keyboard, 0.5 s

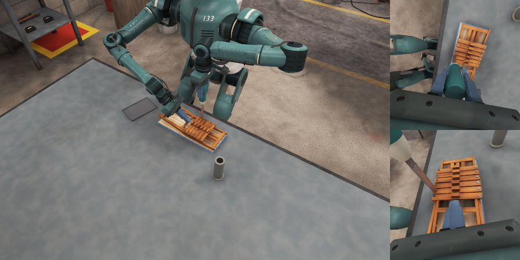R -34 895 823, 67 68 -30, -41 0 -91, 0. L 33 744 839, 1 100 0, -56 1 -83, 34. Base. Camera 1704, 0 76 65, 100 0 0

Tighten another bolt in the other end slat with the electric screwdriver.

L> a2 r8 w1 x34
